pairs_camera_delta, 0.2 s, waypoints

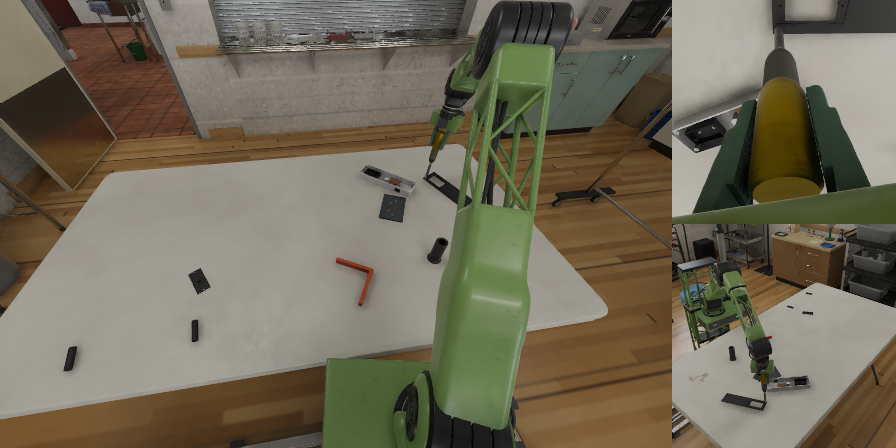R 416 -319 1059, -11 73 67, 73 52 -45, 34. Base. Head 2 48. Camera 747, 0 -67 -74

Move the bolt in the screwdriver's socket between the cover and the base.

position x=+0 y=-1 z=-1 rotation rx=+0.1 ry=+0.1 rz=+0.0 grip=-34
